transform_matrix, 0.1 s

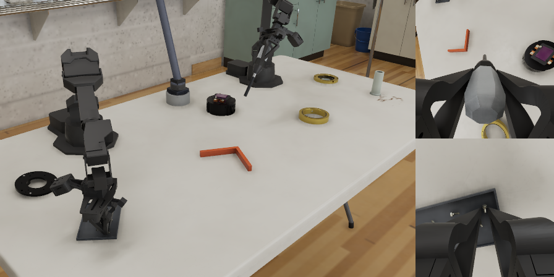R 528 -700 15, -1 0 -100, 63 -78 0, 10. L 359 83 251, 2 -58 -81, -84 43 -33, 33. Camera 1310 -1138 703, -63 63 -45, 70 71 2
right matrix: 0.778 0.628 -0.005 0.528 0.628 -0.778 0.001 -0.700 -0.004 -0.004 -1.000 0.015; gripper: 0.010
left matrix: -0.545 -0.838 0.023 0.359 -0.689 0.432 -0.582 0.083 0.478 -0.333 -0.813 0.251; gripper: 0.033

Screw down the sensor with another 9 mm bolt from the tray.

right matrix: 0.778 0.628 -0.002 0.529 0.628 -0.778 -0.001 -0.701 -0.002 -0.001 -1.000 0.017
left matrix: -0.545 -0.838 0.022 0.359 -0.689 0.432 -0.582 0.083 0.478 -0.333 -0.813 0.251; gripper: 0.029
